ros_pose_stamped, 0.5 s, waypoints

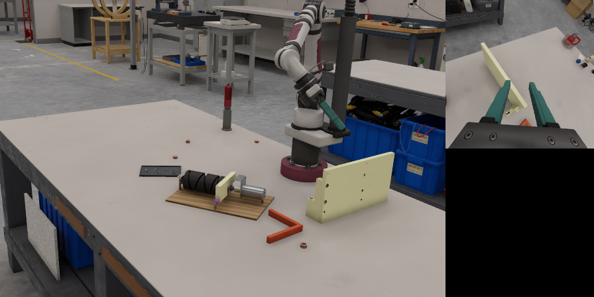R 175 298 289, -40 56 -72, 64 74 22, 40. Camera 1306 1280 699, -56 -77 -32, -81 58 4
pose: {position: {x: 0.1745, y: 0.2978, z: 0.2888}, orientation: {x: -0.286, y: -0.882, z: -0.220, w: 0.301}}
gripper: {position: 0.0402}

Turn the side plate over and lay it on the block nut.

pose: {position: {x: 0.1526, y: 0.3083, z: 0.2747}, orientation: {x: -0.158, y: -0.953, z: -0.125, w: 0.227}}
